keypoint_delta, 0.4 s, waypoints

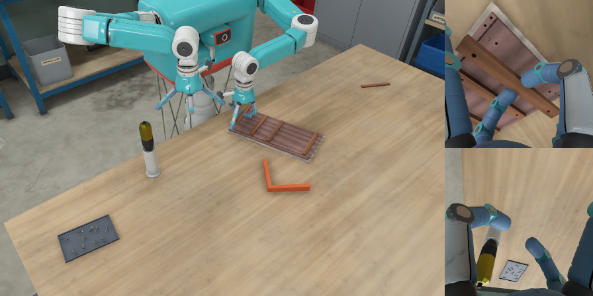R -95 683 916, 0 100 1, 12 0 -99, 26, tips 0 -20 111, 96 0 109, 0 20 112, -96 0 108. L 75 858 1106, 0 100 0, -87 0 49, 11, tips 0 12 110, 88 0 116, 0 -12 110, -88 0 116. Base. Camera 903, 0 68 73, 100 0 0

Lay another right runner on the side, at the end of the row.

R500500500500500505501500496t500500500i500500500m500500500r500500501 L497508498509499494490499504t500498499i500500500m500503498r500500500 B500500500
